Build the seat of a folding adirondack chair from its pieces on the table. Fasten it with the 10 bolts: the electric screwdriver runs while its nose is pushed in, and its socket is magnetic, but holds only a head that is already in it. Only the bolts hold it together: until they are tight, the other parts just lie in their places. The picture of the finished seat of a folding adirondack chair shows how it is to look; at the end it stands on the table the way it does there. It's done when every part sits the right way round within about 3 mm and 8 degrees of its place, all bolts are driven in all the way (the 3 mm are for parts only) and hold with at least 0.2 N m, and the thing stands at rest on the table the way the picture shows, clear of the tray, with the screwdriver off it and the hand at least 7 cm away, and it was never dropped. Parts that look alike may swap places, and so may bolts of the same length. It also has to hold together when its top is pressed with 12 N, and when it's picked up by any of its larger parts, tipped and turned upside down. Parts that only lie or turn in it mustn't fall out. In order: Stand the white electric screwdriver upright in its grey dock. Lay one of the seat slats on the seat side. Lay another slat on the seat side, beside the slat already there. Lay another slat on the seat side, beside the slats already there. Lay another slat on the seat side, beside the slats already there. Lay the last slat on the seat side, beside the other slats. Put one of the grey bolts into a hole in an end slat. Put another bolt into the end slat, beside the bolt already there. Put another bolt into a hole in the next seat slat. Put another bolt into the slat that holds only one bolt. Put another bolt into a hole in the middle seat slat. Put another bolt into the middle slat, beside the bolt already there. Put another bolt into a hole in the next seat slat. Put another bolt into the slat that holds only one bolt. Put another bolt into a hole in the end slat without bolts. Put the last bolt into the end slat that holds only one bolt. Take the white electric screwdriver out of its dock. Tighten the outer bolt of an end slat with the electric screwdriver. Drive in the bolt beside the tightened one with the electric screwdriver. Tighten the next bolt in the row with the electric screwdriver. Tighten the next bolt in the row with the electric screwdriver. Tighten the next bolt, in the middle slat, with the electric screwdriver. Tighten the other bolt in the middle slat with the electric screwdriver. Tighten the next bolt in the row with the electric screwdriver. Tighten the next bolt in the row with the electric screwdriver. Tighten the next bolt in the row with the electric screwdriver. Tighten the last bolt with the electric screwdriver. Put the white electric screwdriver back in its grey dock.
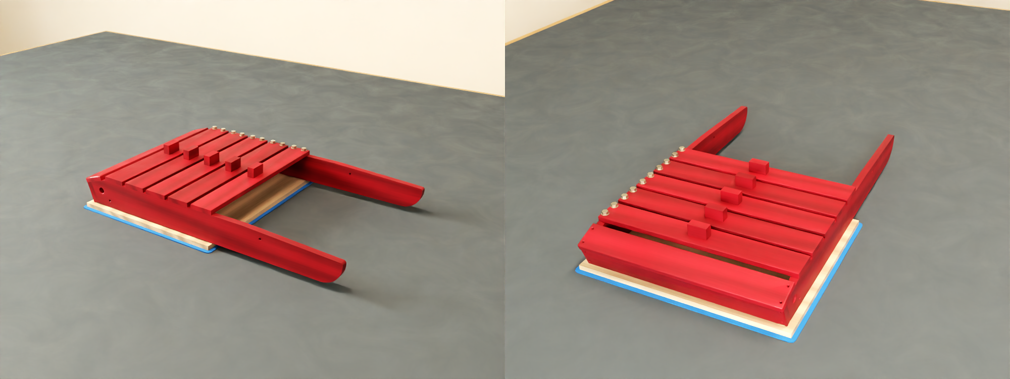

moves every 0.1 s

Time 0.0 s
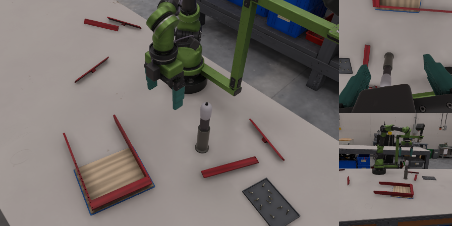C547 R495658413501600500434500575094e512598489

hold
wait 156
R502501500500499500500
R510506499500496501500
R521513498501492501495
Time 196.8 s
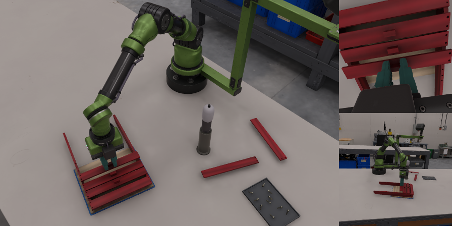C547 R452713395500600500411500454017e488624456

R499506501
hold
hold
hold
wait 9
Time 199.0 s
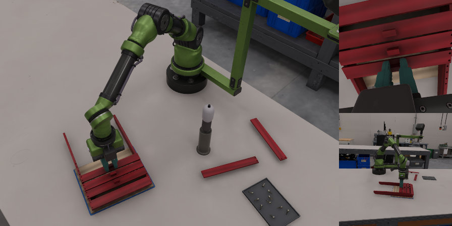C547 R452716396500600499411499455017e488624456

R500501501
hold
hold
R500501500
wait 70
R500501500500500500515
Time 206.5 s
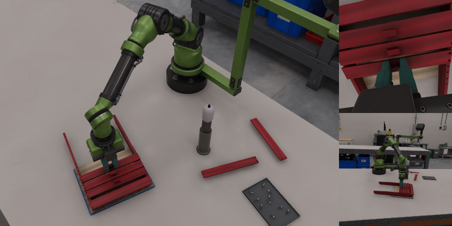C547 R452716396500600499411500455017e488624456

R500501500500500500513
hold
hold
R500499500
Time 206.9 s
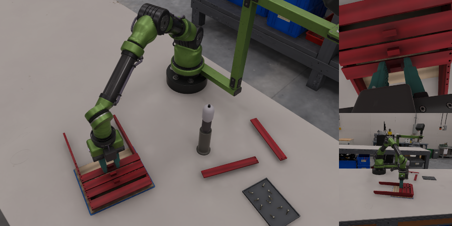C547 R452716396500600500411500455030e488624456

R501490500
R504480499500501500500
R512470499500505500500
R522464501500510500500
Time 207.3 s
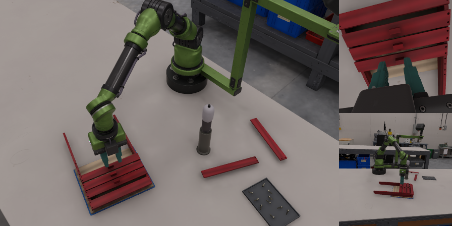C547 R456706396500600499409500459030e490621458

R526458501500512500500
R524454500501512500503
R526454501501513499500
R531458504500515499506
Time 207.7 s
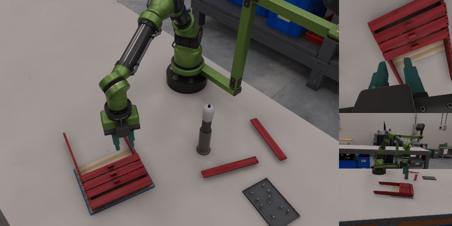C547 R468687396500600500402500478035e498613464

R536464505500517499500
R538469503500519500500
R539472502501520500500
R542474503501521499506
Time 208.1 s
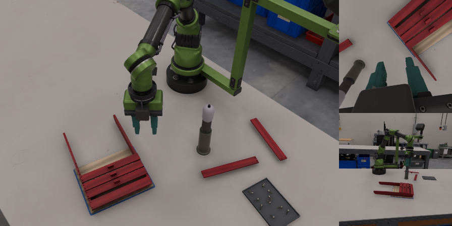C547 R484674398500600500400500507041e507606470

R546478503501522499500
R550482503500522500503
R551490503500523500500
R550497504501524500503
